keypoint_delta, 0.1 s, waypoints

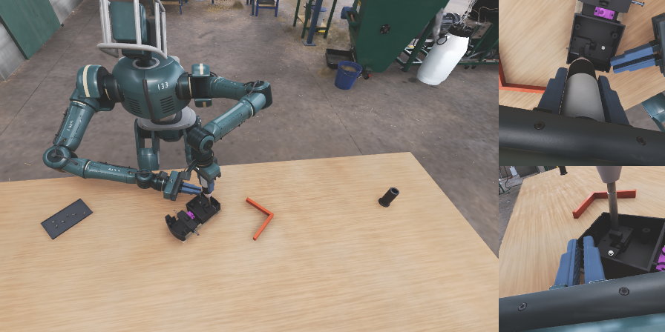R -157 796 548, 98 20 -9, -9 0 -100, 7. L -108 682 496, 2 100 -3, -73 3 68, 37. Base. Camera 863, 5 75 65, 100 -6 0

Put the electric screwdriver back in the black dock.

R500505499499503505498503496 L500500499522498484471502532 B500500500
